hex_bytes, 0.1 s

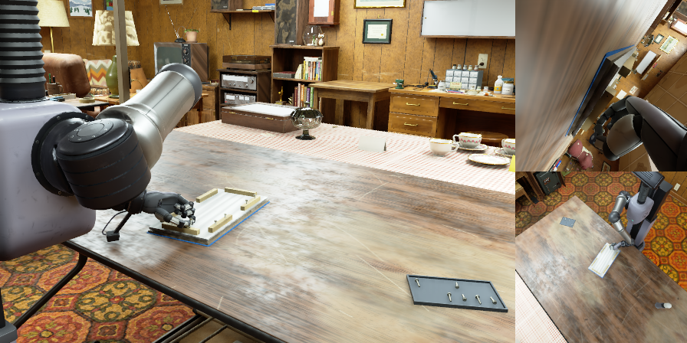R -135 402 989, 84 36 -41, 43 2 90, 0, tips 15 34 90, 16 45 91, 5 37 59, -8 34 53. Base. Camera 438, 0 27 96, 100 -1 0

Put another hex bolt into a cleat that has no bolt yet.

7D98007F67E08767FBFFF800800800800800800800800800800800800800800800
